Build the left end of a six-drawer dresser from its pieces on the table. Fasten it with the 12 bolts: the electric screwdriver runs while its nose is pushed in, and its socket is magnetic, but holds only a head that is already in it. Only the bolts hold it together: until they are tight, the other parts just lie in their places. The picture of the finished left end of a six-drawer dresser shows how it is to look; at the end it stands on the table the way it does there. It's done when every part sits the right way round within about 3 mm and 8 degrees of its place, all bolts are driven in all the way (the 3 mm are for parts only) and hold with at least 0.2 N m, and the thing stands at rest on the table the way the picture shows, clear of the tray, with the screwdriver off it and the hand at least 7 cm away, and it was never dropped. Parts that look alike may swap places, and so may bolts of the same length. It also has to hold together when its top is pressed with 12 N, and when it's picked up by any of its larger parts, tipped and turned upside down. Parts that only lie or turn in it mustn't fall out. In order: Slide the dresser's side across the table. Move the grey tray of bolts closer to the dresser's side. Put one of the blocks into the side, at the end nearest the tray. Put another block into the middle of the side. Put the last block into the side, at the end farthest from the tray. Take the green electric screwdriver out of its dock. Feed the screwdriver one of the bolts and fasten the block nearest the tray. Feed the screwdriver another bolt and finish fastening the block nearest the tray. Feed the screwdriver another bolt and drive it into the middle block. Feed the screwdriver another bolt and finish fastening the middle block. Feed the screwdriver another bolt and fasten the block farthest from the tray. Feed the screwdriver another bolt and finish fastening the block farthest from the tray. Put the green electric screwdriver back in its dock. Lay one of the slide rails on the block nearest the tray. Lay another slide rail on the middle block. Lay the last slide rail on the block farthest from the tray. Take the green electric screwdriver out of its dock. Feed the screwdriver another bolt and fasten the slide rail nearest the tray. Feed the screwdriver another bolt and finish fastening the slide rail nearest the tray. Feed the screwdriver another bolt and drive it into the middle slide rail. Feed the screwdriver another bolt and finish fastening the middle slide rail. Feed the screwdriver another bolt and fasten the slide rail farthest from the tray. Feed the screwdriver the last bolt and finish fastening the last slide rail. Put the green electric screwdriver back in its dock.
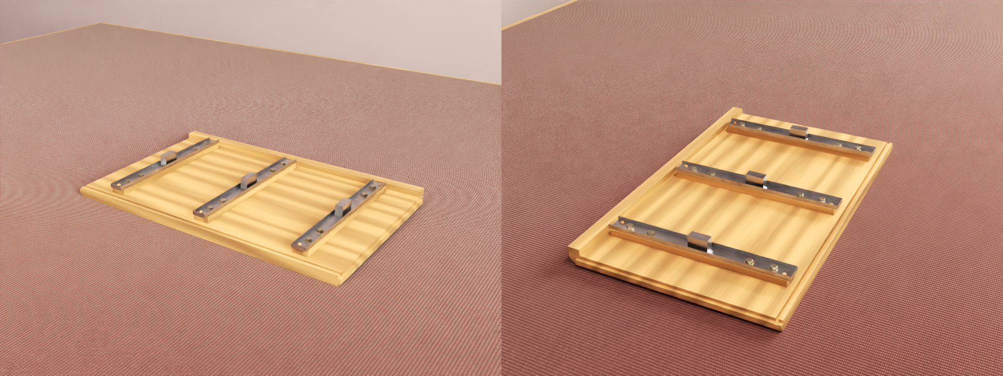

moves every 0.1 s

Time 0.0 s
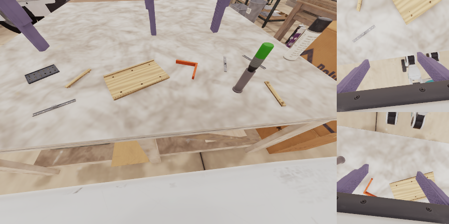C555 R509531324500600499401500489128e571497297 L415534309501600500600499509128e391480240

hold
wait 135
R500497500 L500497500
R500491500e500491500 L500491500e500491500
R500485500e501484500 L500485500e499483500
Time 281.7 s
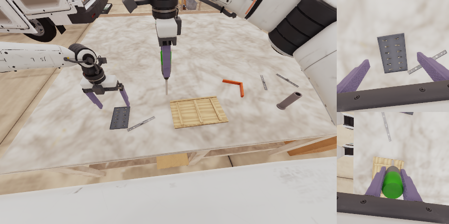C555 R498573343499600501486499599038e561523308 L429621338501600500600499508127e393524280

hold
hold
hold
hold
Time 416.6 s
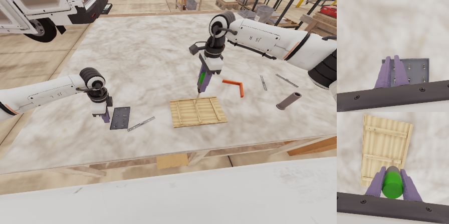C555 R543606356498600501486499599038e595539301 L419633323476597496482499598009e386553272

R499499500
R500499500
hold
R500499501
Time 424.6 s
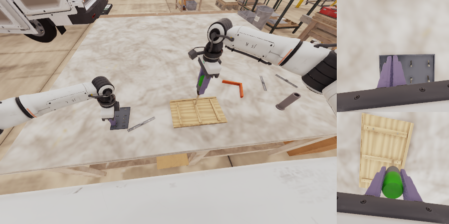C555 R543610356498600501486498599038e595543301 L423643324476597496481500598003e390558275

hold
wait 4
L501500501
L502500501501500497500
L503501502502500494500
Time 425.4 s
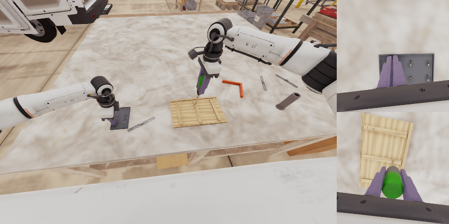C555 R543610356498600501486499599038e594543301 L424643324480598497480499598003e389558274

L503502501502500490500
L503502500502500488500
L501502500502500489500
L500502501502500491500
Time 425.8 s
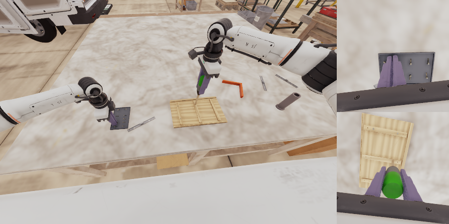C555 R543610356498600501486498599038e595543301 L425644324496600500480499598003e384558269

L500502501502500494500
L500502500501500497500
hold
hold
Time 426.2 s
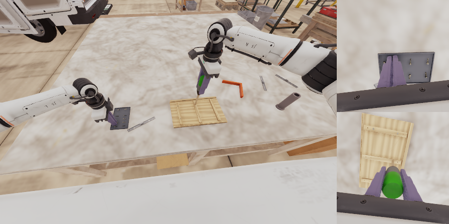C555 R543610356498600501486498599038e594543301 L425644324500600501480499598003e382558266

L500502500500500500495
hold
hold
hold
hold
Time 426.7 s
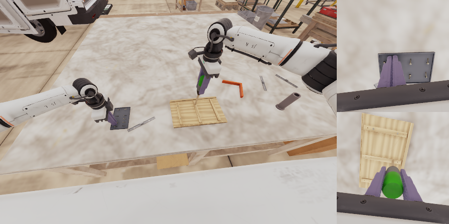C555 R543610356498600501486498599038e594543302 L425644324500600502480498598002e382558266

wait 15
R501504499
R501499499
R501496499
R501497499
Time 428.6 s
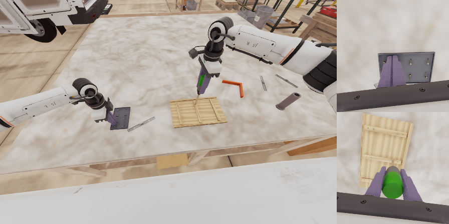C555 R543609356498600501486498599038e595542301 L425644324500600501480499598002e381558266

hold
L500502500500500500500
hold
hold
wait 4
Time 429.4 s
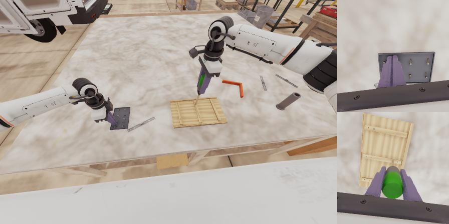C555 R543609356498600501486499599038e595542301 L425644324500600501480499598002e381558266

hold
hold
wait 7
R500498495505500501500
R502498487512500501500
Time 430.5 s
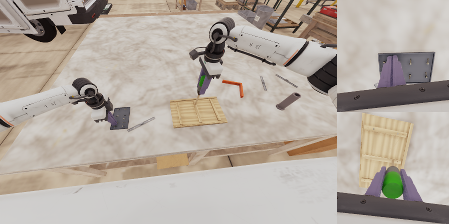C555 R543609354498600507486493599038e597542300 L425644324500600501480499598002e382558266

R504500482516500502500
R504502480516500502500
R503504480515500502500 L500499500
R502505481515500502500 L500497500
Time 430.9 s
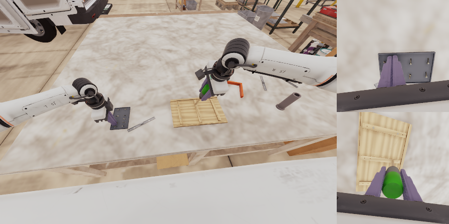C555 R545611346494594534487465593038e612544289 L425643324500600501481499598002e382558265

R500500485509500501500 L503492502501500498500
R499493492502500500500 L508487503502500495500
R497484497498500500500 L518485505503499489500
R492477498498499500500 L529484507505498482500
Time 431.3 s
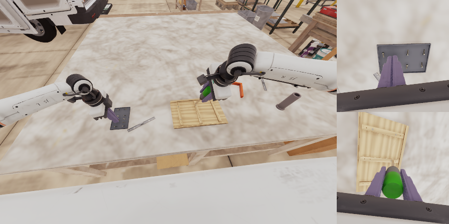C555 R543606343493592538487462591038e615544286 L431638326513599505479498598002e380557264

R484475499496500499500 L540485509507498476500
R474472503494500499500 L548486511509498471500
R467472505491500499500 L552486513509497468500
R463473505490500499500 L554485514510497467500
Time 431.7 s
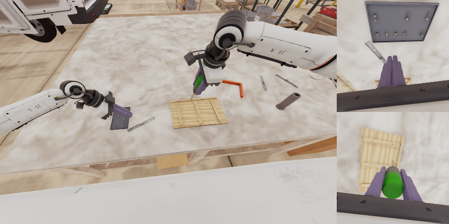C555 R531595344495596527487473595038e605539295 L453631331553583518474496596002e377561258

R460475504491500499500 L555484515511497466500
R459474502491500499500 L555484515511497466500
R459474500492500499500 L553483514510497467500
R458475498492500499500 L551483513510497467500
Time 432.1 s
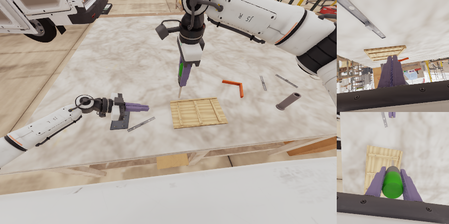C555 R513584345497599512487488598038e584532306 L477623337585543530468496595002e383576254

R460478497492500499500 L546483511509496471500
R464481497493500499500 L539485509507496476500
R472484498495500500500 L530486508506498483500
R481488499497500500500 L522488506504499489500
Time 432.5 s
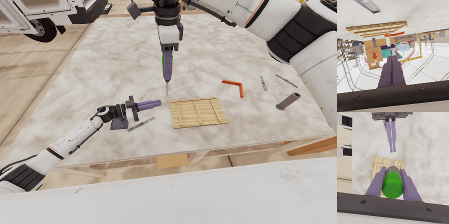C555 R499576344498600501486498599038e564527309 L492616341593510537463498593002e398594251

R490493500 L514492504501499494500
R497497500 L508496502
L503497501
hold
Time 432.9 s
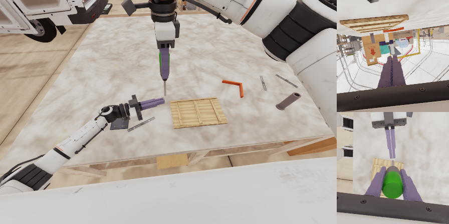C555 R497575344498600501486499599038e561526309 L495615342593507537463499593002e401596252

hold
R500499499499500500500
hold
R500499500
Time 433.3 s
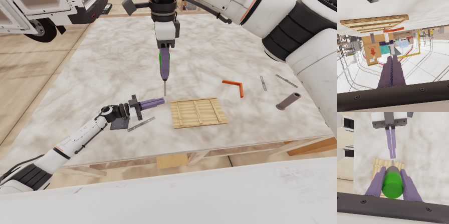C555 R497575344498600500487499599038e561526309 L495615342593507537463499593002e401596252

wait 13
L500500500501500500500
hold
hold
hold
hold
hold
hold
hold
L500500499500500500509
L502498500
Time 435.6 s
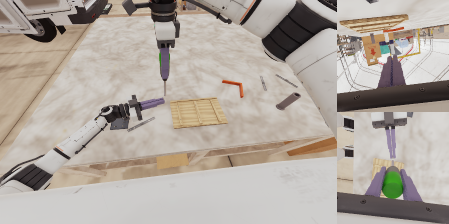C555 R497575344498600500487499599038e561526309 L495615342593506537463498593002e401596251

L504495500
L505492500
L505491501
L504492501
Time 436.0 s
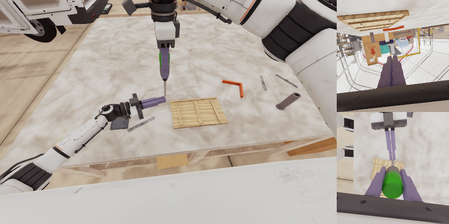C555 R497575344498600500487499599038e561526309 L497612343593507537463498593002e401595252

L502492500
L500493499
L500494500
L501493500
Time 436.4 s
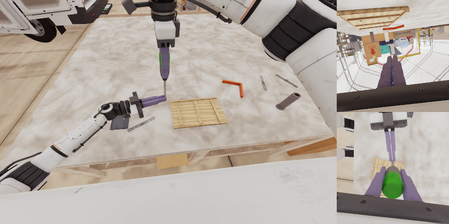C555 R497575344498600500487500599038e561526309 L497609342592507537463498593003e400594253

L501491500500500499509
L500491500
L500492500
L501494500
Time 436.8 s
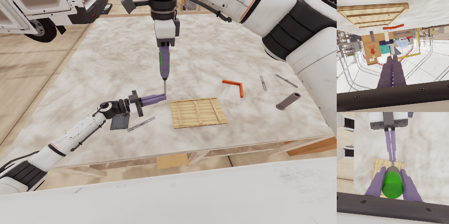C555 R497574343498600500486500599038e561525309 L497607342592508537463499593003e399593253

hold
L501496500
hold
R500499500500500500500 L500500500500500500500
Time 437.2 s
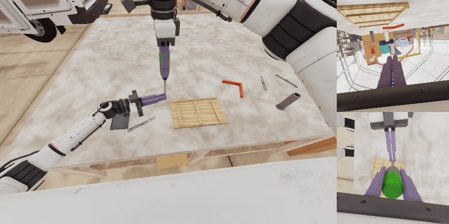C555 R497574344498600500486500599038e560525309 L498607342592508538462499593003e398593253

hold
hold
hold
hold
L500499499
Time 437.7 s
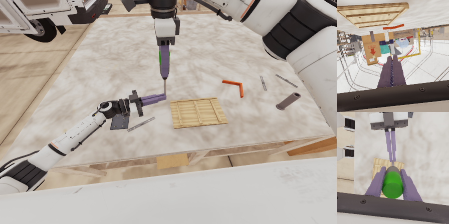C555 R497573343498600500486500599038e560525308 L497607342592508537463499593002e399593254

hold
hold
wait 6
L500501500
L500504500
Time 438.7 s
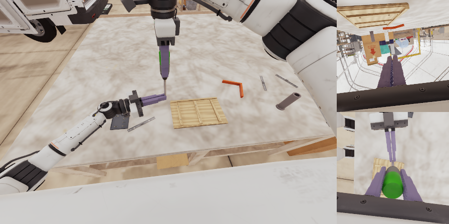C555 R497574343498600500486500599038e560525308 L497608343593507537463499593002e399593253

L500504499
L499503499500500500514
L499502499500500500507
hold
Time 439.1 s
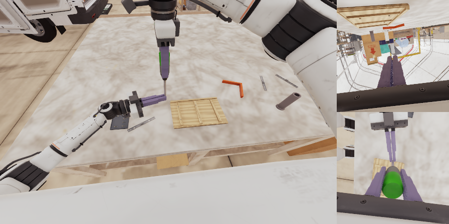C555 R497574343498600500486500599038e560526309 L497608342593507537463499593008e399594253

L500502500
L500501500500500501497
hold
hold
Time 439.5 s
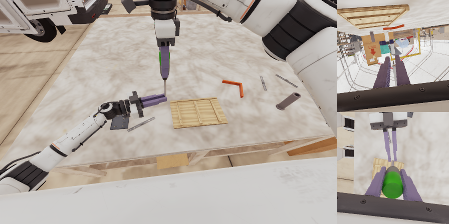C555 R497574344498600500486500599038e560525309 L497609342593508537463498593013e399594253

L500502500500500500497
L500504500
L499508500
L499512500500500500497
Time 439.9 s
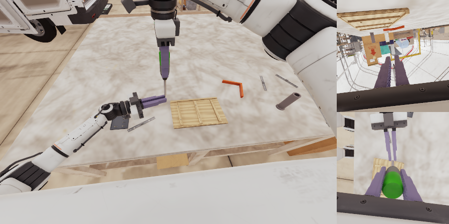C555 R497574344498600500486500599038e560525309 L497611342593508537463498593005e400594253

L500511500
L500507500500500500504
hold
L500501500
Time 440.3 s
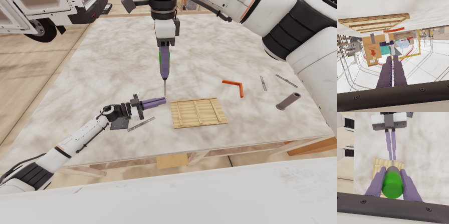C555 R497574344498600500486500599038e560525309 L497614342593508537463499593005e402596252

hold
hold
hold
hold
hold
hold
L500500500
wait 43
R502499499 L499500500
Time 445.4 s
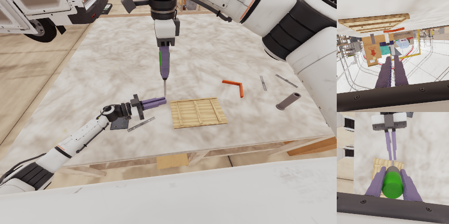C555 R497574343498600500486500599038e560525308 L497614343593508537463499593008e402596252

R505501499 L497500499
R511505498e514497499 L492501497499500502500
R520509495 L484502495499501506500
R527511493 L475505495498502512500
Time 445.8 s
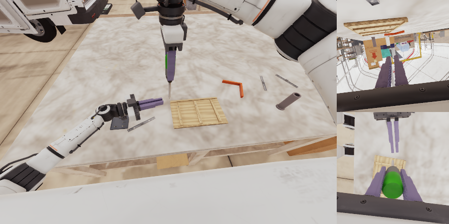C555 R504577342498600501486499599038e567525308 L492615341592514536464497593008e398593252

R533514493e536507496 L466509495496504520500
R537516493 L459513495495505528500
R538516493 L453517495494506533500
R538517493 L448519496493506536500
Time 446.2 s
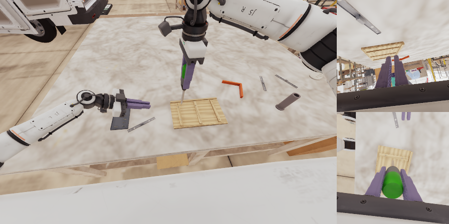C555 R520585339498600501486499599038e584530305 L473623339579555527474491596008e384575257

R538518493 L445519497493506537500
R538518493 L444518497493506537500
R537519493 L443517497492506538500
R533518493 L443514497492507538500
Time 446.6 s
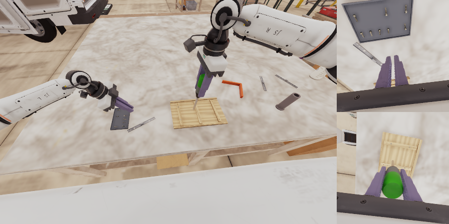C555 R537594336498600501486499599038e599536299 L447630338537592514488490599008e382559266

R528516494 L442512496493507537500
R521513495 L444509496493506536500
R512508497 L451507496494505532500
R506505498 L462505496495504525500
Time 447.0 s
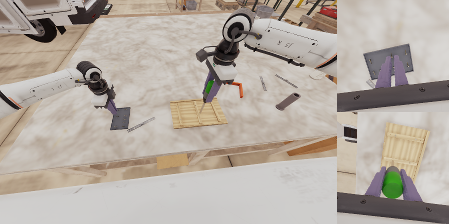C555 R544600334498600500486499599038e607538293 L423634336489599504500496600008e388553274

R502503499 L474504497496503517500
R501501500 L486502499498502510500
L495501499
L500500499500501501500
